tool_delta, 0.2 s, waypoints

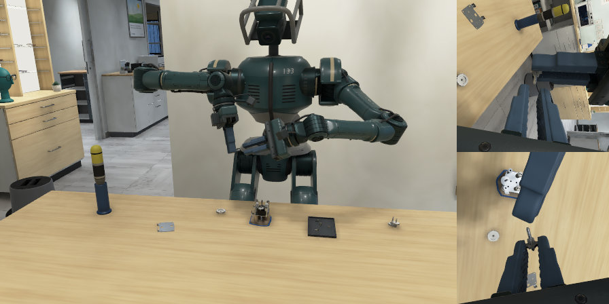R 1 309 1085, 14 92 -36, 21 -38 -90, 14. L 50 311 1087, -90 34 27, -14 -81 57, 11. Base. Camera 530, -1 28 96, 100 3 0

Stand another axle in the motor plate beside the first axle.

R500500500500500500496 L500501510500500500500
